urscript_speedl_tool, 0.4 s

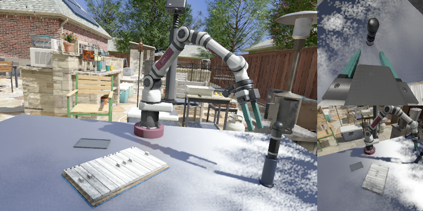R 374 203 694, 26 89 -36, -81 0 -59, 56. Camera 396, 2 21 98, 100 -7 0

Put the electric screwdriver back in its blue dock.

speedl(in_tool([-0.002, 0.000, -0.003, 0.00, 0.00, 0.00]), a=5)
rq_move(77)
